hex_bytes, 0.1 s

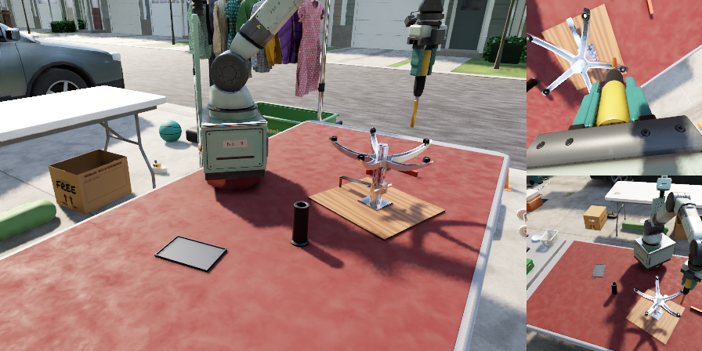R 455 150 1116, 1 100 1, 90 -1 44, 34. Camera 548, 0 40 92, 100 -1 0

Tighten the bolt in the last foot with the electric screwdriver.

8F779B7DE8017EB76CFFF
